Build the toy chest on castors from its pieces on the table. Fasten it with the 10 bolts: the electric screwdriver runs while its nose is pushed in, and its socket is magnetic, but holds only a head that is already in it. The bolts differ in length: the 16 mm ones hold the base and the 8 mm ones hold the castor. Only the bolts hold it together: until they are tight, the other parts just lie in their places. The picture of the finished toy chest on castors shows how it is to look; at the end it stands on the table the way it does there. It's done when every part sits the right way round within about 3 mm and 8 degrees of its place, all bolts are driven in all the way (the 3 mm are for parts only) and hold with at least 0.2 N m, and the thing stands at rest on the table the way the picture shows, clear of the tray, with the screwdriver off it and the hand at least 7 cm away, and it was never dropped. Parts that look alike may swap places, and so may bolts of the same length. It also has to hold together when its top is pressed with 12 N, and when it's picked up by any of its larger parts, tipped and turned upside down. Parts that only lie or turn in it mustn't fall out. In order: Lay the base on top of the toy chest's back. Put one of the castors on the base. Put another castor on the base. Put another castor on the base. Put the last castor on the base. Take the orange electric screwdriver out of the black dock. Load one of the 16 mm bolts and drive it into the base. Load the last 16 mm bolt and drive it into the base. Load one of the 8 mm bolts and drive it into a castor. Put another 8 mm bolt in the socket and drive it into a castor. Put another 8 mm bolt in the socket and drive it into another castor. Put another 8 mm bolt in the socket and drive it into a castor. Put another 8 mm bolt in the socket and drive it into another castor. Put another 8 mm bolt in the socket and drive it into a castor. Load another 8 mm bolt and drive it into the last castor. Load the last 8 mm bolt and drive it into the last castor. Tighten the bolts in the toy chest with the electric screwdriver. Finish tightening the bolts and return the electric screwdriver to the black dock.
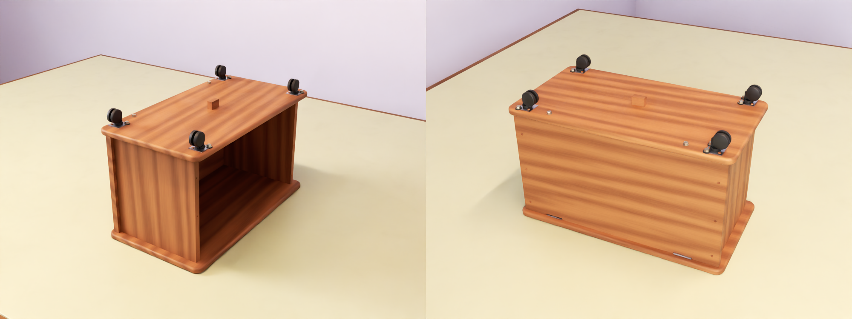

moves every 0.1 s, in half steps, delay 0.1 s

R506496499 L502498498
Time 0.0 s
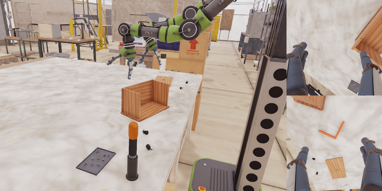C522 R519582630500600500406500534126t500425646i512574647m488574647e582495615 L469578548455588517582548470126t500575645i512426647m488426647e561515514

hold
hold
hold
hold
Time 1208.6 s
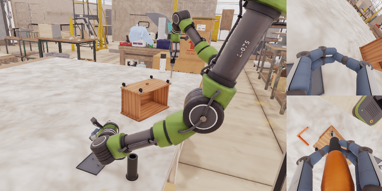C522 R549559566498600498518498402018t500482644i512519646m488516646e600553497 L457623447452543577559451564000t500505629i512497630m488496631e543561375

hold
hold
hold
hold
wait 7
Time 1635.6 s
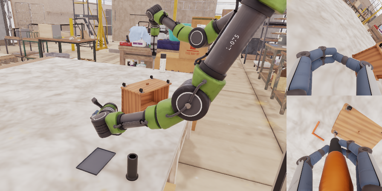C522 R522552592502600500484500401019t500482644i512519646m488518646e577525516 L453611470452542577560451564000t500504629i512497630m488495631e538557384

R503432496e498430502 L503434496e493430505
R503436496e498432502 L503438496e491432504
R501448496e498444502 L502452498e491442504
R501468496 L500470498
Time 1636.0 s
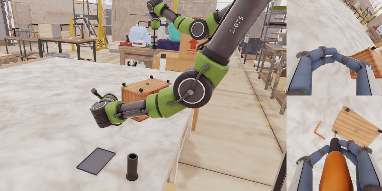C522 R522541592502600500484500401019t500482644i512519646m488518646e576515516 L453601470453542577560451563000t500504629i512497630m488495631e539547383

hold
hold
Rm500484494
R502494498
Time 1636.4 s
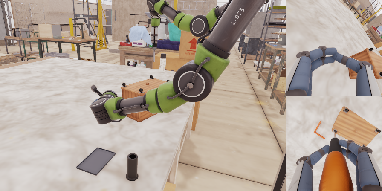C522 R522539591502600500484500401019t500482644i512519646m488518646e577511516 L453599470452542577560451564000t500504629i512497630m488495631e538543384

hold
hold
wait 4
R508498491
R517504485
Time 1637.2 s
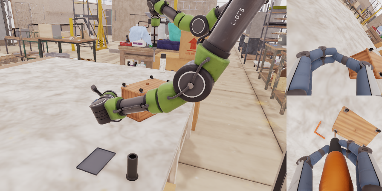C522 R522539592502600500484500401019t500482644i512519646m488518646e577511516 L453599470452542577560451564000t500504629i512497630m488495631e538543384

R537516468
R556528454
R575538439
R589544432500502500500
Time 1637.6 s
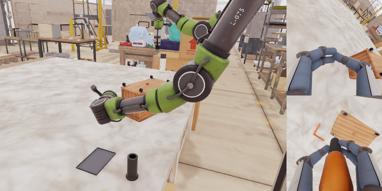C522 R528543586501600500484501401019t500482644i512519646m488518646e580517512 L453599470452542577560451564000t500504629i512497630m488495631e538543384

R594546427
R592550426
R571552440500500500500 L502498498
R544552462
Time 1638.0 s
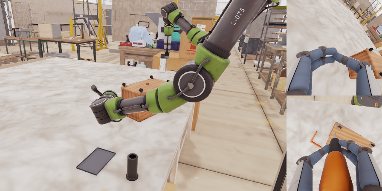C522 R543551574501600501483501401019t500482644i512519646m488518646e592532502 L453598470452542577560451563000t500504629i512497630m488495631e538543384

R518542483
R505528493
R501514496
hold
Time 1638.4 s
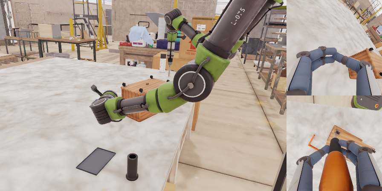C522 R546558571501600501483501401019t500482644i512519646m488518646e598537496 L453599470452542577560451564000t500504629i512497630m488495631e538543384

hold
hold
R502496498
hold
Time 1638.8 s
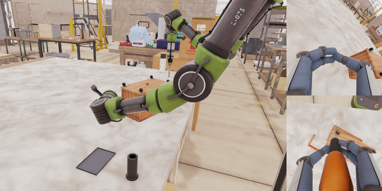C522 R547559571501600501483501401019t500482644i512519646m488518646e598538496 L453598470452542577560451564000t500504629i512497630m488495631e538543384

hold
hold
hold
hold
hold
hold
hold
hold
hold
Ri500483494
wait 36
R500502500
R495510503
R495520503
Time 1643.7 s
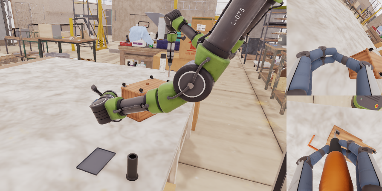C522 R546559571501600501483501401019t500482644i512519646m488518646e598538496 L453598470452542577560451564000t500504629i512497630m488495631e538543384

R498526502
R500526500
R502520498
R503512496
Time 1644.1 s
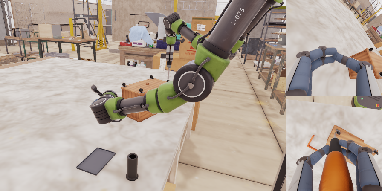C522 R546564572501600501483501401019t500482644i512519646m488518646e598538495 L453599470452542577560451564000t500504629i512497630m488495631e538543384

R503506496
R503502496
hold
hold
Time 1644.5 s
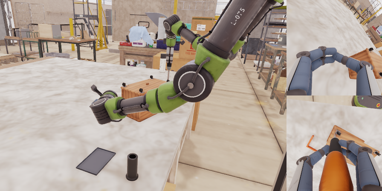C522 R546566572501600501484501401019t500482644i512519646m488518646e599538495 L453598470452542577560451564000t500504629i512497630m488495631e538543384

hold
hold
Rm500483494
hold
hold
Rm500483493
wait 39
R503498494
R503500493
R504502491
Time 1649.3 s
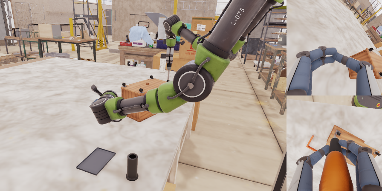C522 R546566572501600501483501401019t500482644i512519646m488518646e599538495 L453599470452542577560451564000t500504629i512497630m488495631e538543384

R502502492
R501502494
R501504496
R500508498
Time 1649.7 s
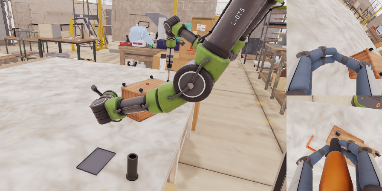C522 R546567571501600501483501401019t500482644i512519646m488518646e600539494 L453598470452542577560451564000t500504629i512497630m488495631e538543384

R500514498
R500520498
R500524498
R500524498
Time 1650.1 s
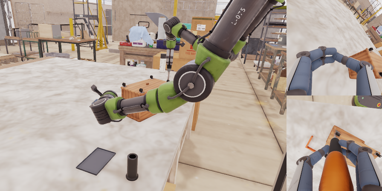C522 R546569571501600501483501401019t500482644i512519646m488518646e600539494 L453598470452542577560451563000t500504629i512497630m488495631e538543384

hold
Ri500484494
hold
R504486499i500483494m500484494
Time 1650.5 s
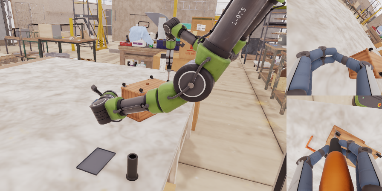C522 R546569571501600501484502401019t500482644i512519646m488517646e600539494 L453598470452542577560451563000t500504629i512497630m488495631e538543384

R507434497
R509412498
R511420496
R518460489
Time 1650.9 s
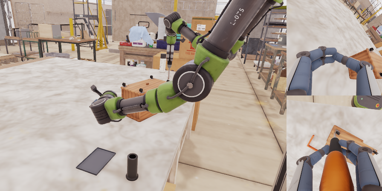C522 R546560571501600501484501401019t500482644i512519646m488518646e599538495 L453599471452542577560451564000t500504629i512497630m488495631e538543384

R527494485
R527518485
R521532488
R510534492
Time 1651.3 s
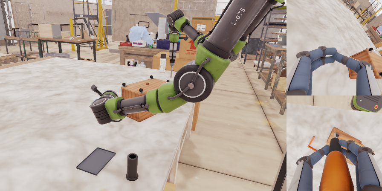C522 R550560569501600501483501401019t500482644i512519646m488518646e600539494 L453598470452542577560451564000t500504629i512497630m488495631e538543384

R501530494
R499520494
R499512496
hold
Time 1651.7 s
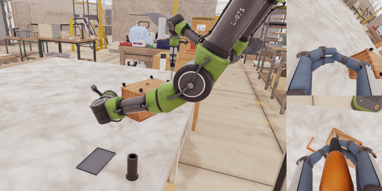C522 R550565568501600501484501401019t500482644i512519646m488518646e602541492 L453599470452542577560451564000t500504629i512497630m488495631e538543384

hold
hold
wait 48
R496498497
R491502496
